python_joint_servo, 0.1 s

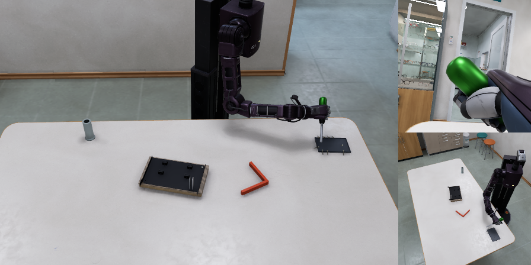R joints 9 15 -9 97 72 -37 -19, 533 -55 131, 31 73 -61, 83 11 55, 0, tips 30 55 85, 17 31 59, 5 29 59, -8 25 55, -18 25 54. Torso joints 686. Base. Camera 819 -1646 1328, -39 64 -66, 85 53 1
arm.servo_j([0.160, 0.269, -0.152, 1.689, 1.264, -0.654, -0.330])
arm.gripper.move(0.000)
arm.move_thumb(0.030, 0.055, 0.085)
arm.move_index(0.017, 0.031, 0.059)
arm.move_middle(0.005, 0.029, 0.059)
arm.move_ring(-0.008, 0.025, 0.055)
arm.move_little(-0.018, 0.025, 0.054)
torso.move(0.686)
base.move(0.000, 0.000, 0.000)

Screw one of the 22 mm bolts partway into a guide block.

arm.servo_j([0.171, 0.253, -0.233, 1.570, 1.365, -0.651, -0.561])
arm.move_thumb(0.028, 0.062, 0.081)
arm.move_index(0.017, 0.038, 0.042)
arm.move_middle(0.004, 0.038, 0.047)
arm.move_ring(-0.009, 0.036, 0.046)
arm.move_little(-0.018, 0.034, 0.039)
base.move(0.000, 0.000, 0.001)
